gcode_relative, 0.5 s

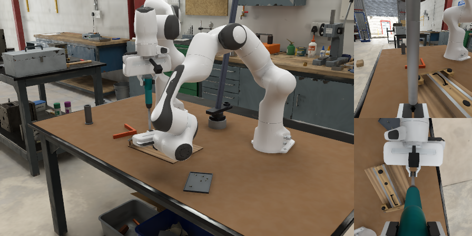R 559 78 367, 0 0 -100, 97 -26 0, 35. L 562 86 149, -29 -96 -7, -96 29 0, 3. Camera 1456 1135 686, -67 -67 -33, -70 71 -1

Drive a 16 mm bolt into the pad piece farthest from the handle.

T1 G91 G1 X0.0 Y0.1 Z0.0 A0.0 B0.0 C0.0 S0.2
T2 G91 G1 X0.0 Y-0.9 Z-0.3 A-3.2 B0.6 C0.0 S5.4
